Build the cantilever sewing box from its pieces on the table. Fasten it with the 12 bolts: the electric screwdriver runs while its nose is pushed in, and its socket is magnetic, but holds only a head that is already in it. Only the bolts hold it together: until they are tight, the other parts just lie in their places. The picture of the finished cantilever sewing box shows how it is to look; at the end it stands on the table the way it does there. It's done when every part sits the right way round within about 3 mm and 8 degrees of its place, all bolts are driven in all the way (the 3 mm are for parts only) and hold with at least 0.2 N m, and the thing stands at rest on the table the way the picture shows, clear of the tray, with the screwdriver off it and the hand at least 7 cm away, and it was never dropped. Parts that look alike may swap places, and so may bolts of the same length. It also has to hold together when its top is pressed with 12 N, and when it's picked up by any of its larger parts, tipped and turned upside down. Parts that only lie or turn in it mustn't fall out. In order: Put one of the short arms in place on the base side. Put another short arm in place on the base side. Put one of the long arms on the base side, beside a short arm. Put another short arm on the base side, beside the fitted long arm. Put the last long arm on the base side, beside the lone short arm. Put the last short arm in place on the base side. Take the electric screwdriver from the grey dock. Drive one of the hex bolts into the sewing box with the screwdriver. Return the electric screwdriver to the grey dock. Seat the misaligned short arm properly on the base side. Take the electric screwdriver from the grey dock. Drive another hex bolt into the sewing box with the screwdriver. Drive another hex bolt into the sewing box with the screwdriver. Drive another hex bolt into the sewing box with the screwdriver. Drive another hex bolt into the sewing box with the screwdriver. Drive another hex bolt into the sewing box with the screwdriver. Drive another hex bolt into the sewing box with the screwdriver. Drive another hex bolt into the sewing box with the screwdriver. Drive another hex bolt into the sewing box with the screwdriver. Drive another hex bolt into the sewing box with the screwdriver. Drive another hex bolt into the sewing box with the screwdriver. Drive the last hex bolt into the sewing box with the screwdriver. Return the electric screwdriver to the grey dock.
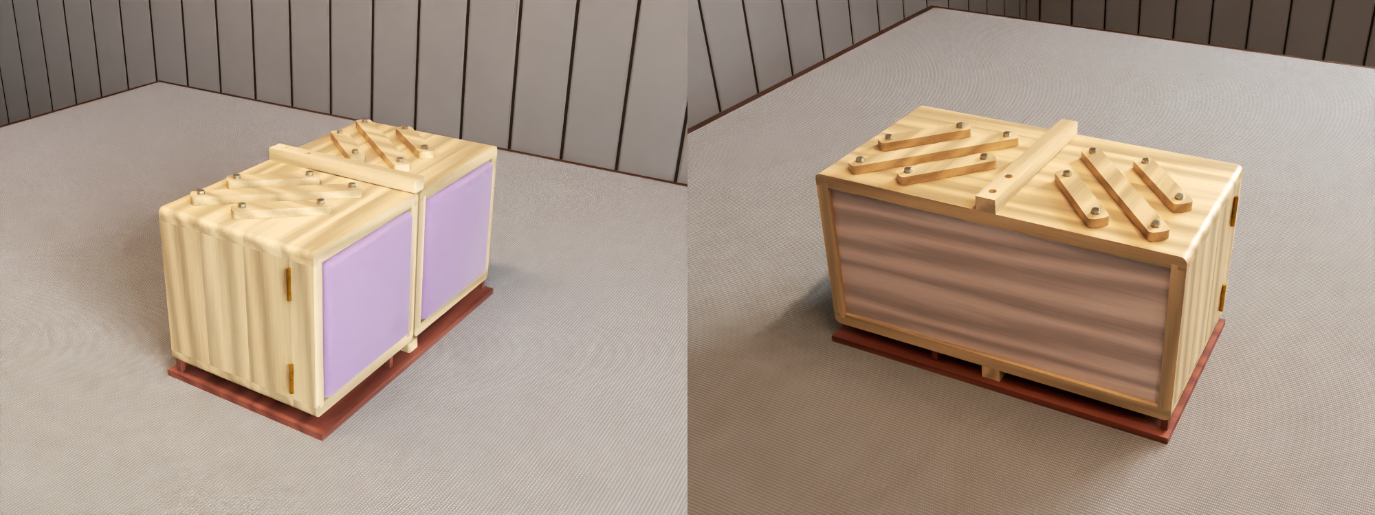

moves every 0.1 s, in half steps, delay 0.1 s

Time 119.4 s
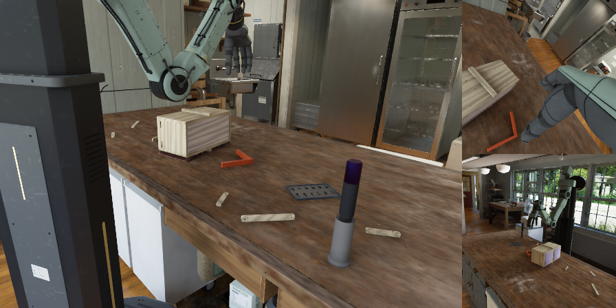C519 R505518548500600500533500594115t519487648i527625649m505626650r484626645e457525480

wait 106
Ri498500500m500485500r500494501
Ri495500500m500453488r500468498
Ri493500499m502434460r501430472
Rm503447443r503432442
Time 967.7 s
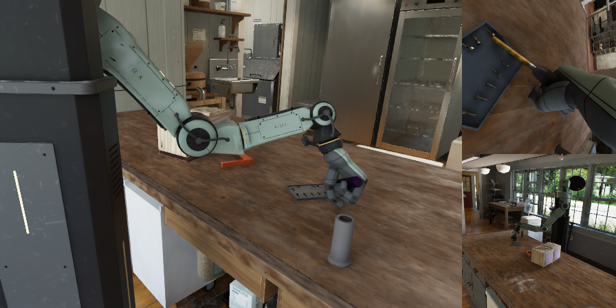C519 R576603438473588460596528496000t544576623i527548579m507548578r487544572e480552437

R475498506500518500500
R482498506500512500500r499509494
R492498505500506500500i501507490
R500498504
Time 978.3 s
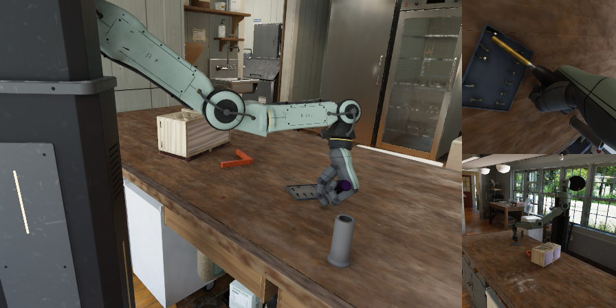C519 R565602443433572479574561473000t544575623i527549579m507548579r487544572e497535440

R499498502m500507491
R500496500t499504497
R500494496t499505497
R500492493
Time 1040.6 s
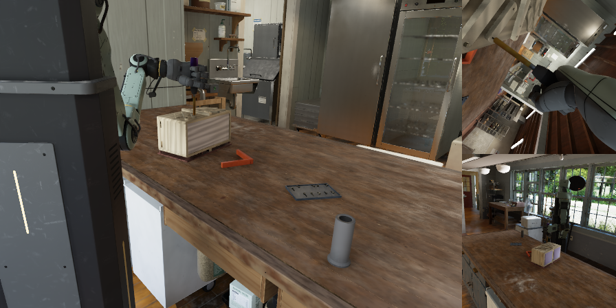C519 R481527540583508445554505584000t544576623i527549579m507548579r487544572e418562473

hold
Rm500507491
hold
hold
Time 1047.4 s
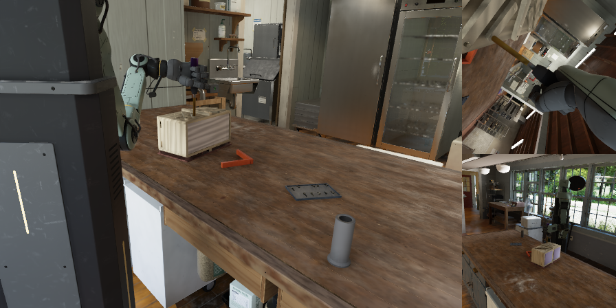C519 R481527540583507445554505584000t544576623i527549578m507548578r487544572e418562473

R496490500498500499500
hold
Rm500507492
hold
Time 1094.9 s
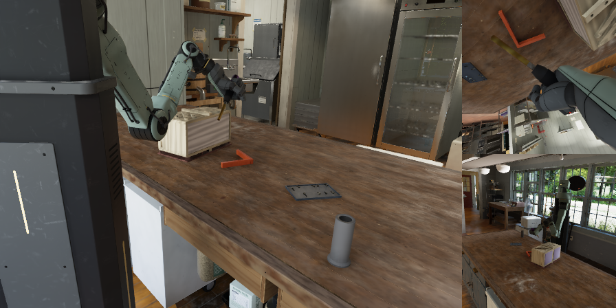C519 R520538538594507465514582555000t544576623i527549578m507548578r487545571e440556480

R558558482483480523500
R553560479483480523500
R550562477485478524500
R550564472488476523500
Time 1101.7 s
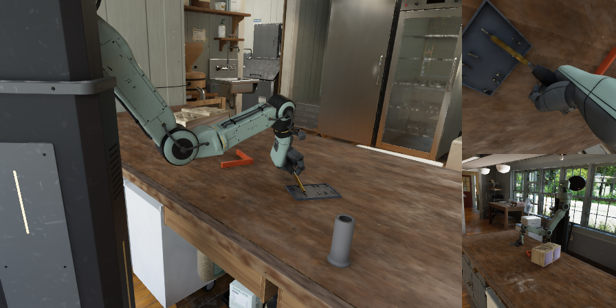C519 R566598506576553538439579512000t544576623i527549578m507548578r487545571e466561447

R503498488
R504498486
R503498488
R501498494
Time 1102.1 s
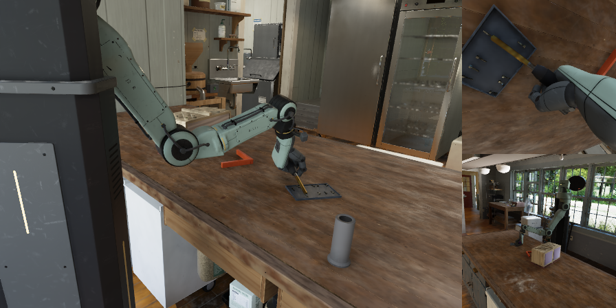C519 R567598504576553538439579512000t544576623i527549578m507548578r487545571e467562446

R499498502
R497498505
R496498507
R499500506
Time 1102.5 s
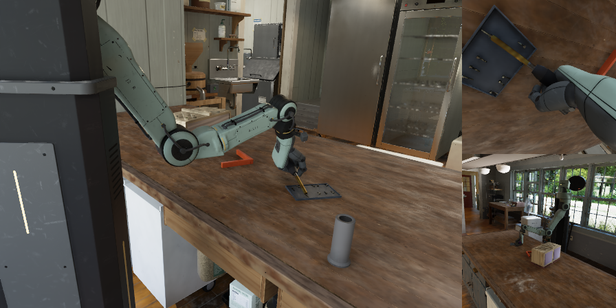C519 R567598504576553538439579512000t544576623i527549578m507548578r487545571e467562446

R500502504
R499504502
hold
hold
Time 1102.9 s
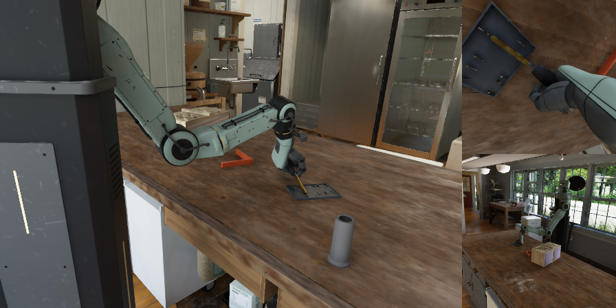C519 R567599505576553538439579512000t544576623i527549578m507548578r487545571e467562446

hold
hold
hold
hold
hold
hold
hold
hold
hold
Rr499507493
hold
hold
hold
hold
hold
hold
Rr499508494
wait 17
Rr500508495
R494496499500496500500
R488494497502492501500
R489496495502494501500
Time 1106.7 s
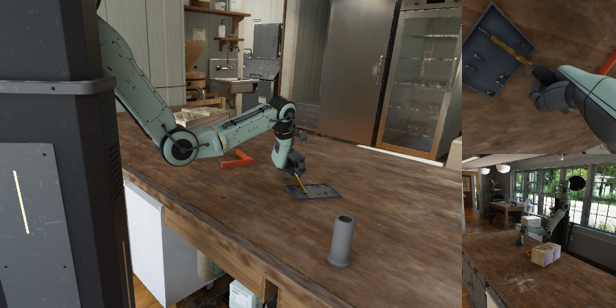C519 R566598505576553539439579511000t544576623i527549578m507548578r487545571e466562446

R496498495
R500498496
R502498497i500507492
R501498494r499507494
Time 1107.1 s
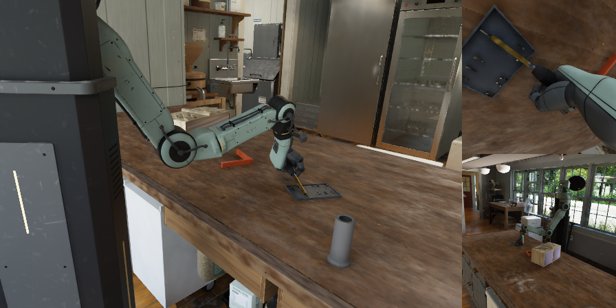C519 R565598504575552542439579511000t544576623i527549578m507548578r487545571e465563445

R501500494
R501502494
R500504496
R499504497499500502500
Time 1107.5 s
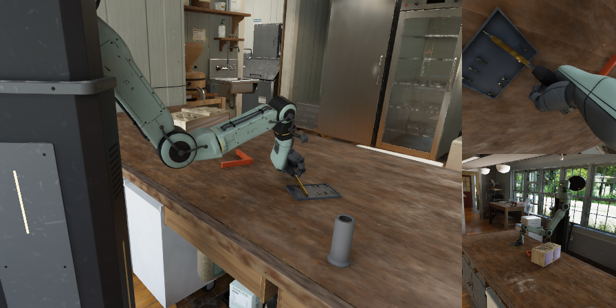C519 R566598503575552541439579511000t544576623i527549578m507548578r487545571e466563445

hold
hold
R499496497i501506491
R498494499
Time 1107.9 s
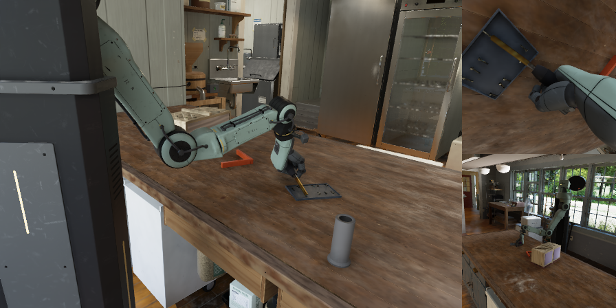C519 R566599503574553541439579510000t544576623i526549578m507548578r487545571e466562445

R499492502
R497492505
R497492508
R497492508i501507492
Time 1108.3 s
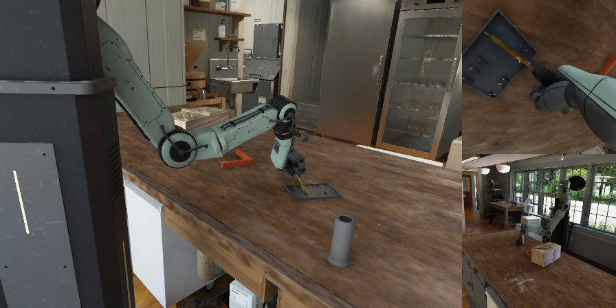C519 R565598503574553541439578510000t544576623i527549578m507548578r487545571e466562445

R497490508
R497490508
R497490508r499507494
R497494505
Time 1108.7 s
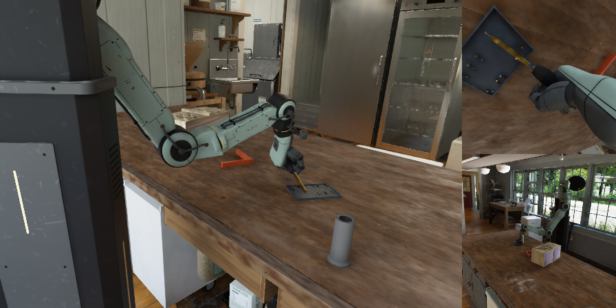C519 R565596505574553541439578510000t544576623i527549578m507548578r487545571e466562446

hold
hold
hold
hold
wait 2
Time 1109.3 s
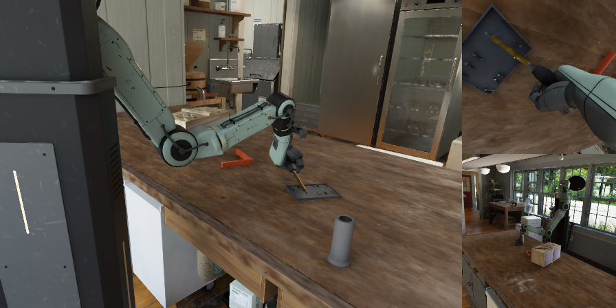C519 R565596506574552541439578511000t544576623i527549578m507548578r487545571e466562446

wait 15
Ri502506492
hold
hold
Rr500508494
Ri501507492
hold
Ri500507492
hold
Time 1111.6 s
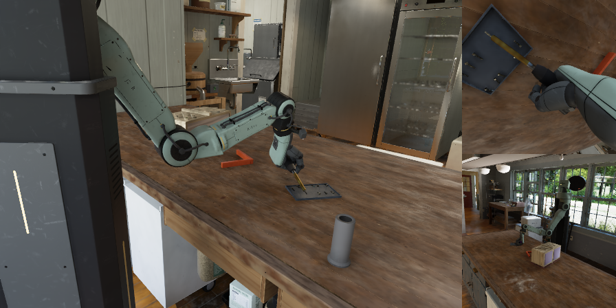C519 R565596506574552541439578511000t544576623i527549578m507548578r487545571e466562446

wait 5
Rr499507494
hold
hold
hold
hold
Rm499507492
hold
hold
hold
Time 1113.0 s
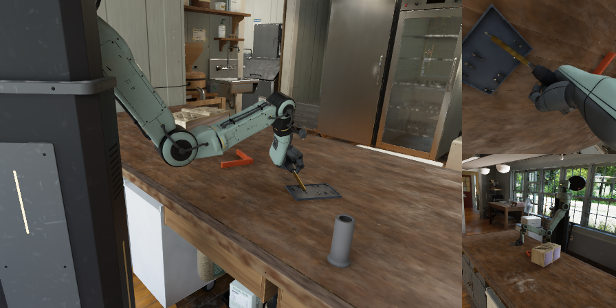C519 R565596506574552541439578511000t544576623i527549578m506548578r487545571e466562446

hold
R497496505497500501500m500507493
R487490518496506500500
R475482536491514499500
R463470552486524496500
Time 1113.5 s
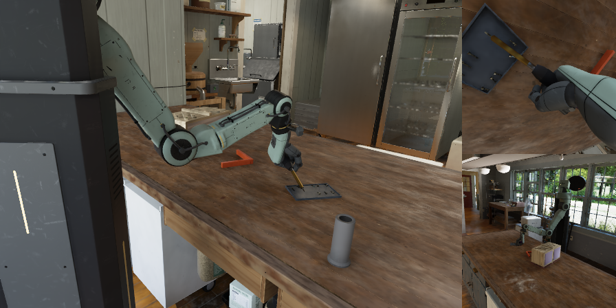C519 R563595508576553538440579511000t544576623i527549578m507548578r487545571e465562447

R455458564485528493500
R453450567487530490500
R456442567491532487500m501507493
R455434561495532485500
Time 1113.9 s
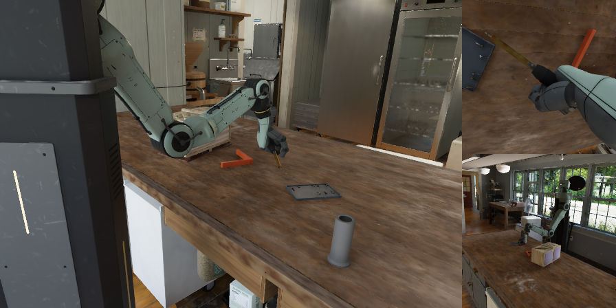C519 R554585521585550515448584515000t544576623i527549578m507548578r487545571e461560458

R453428556499530483500r499508494
R454428551502528482500
R454426547503528480500
R455426542505526480500m500507493
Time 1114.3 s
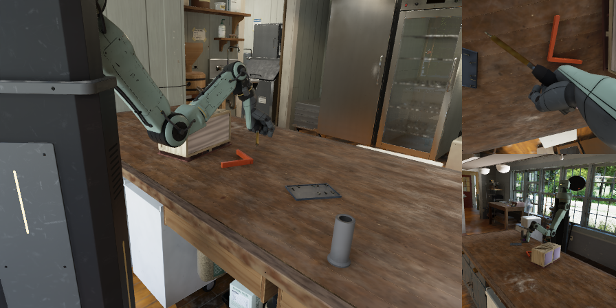C519 R544569532593537495465590525000t544576623i527549578m507548578r487545571e457557470

R453424541510524480500
R449424537512524481500
R446422534513522480500
R445422532514520481500
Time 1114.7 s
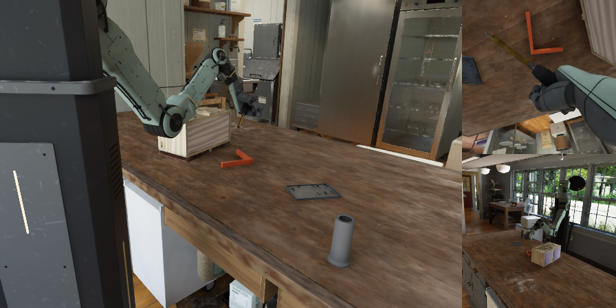C519 R534551541595523479486592537000t544576623i527549578m507548578r487545571e451553480

R445424527517520480500
R443428523517520480500
R440430521520518479500m499507493
R439434518522516480500
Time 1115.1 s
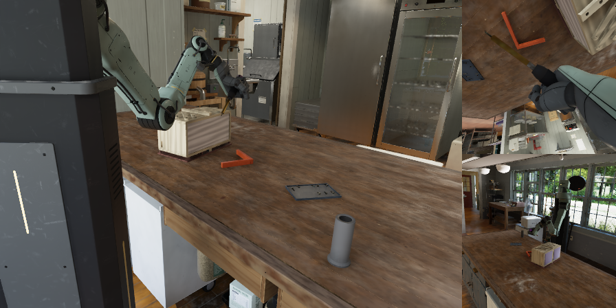C519 R521534546594511467507586550000t544576623i527549578m507548578r487545571e444549487

R438440516522516480500
R434444515524514480500
R429450515524514480500
R430458513526514481500
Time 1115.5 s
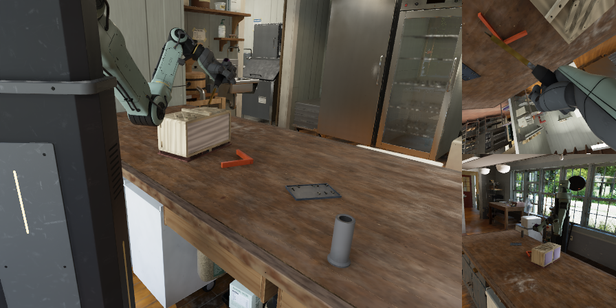C519 R507521549591503458526573563000t544576623i527549578m507548578r487545571e435548492

R430464513528512482500
R430470510528510482500
R430476506528508482500i502506491
R430482503529508483500m500507493
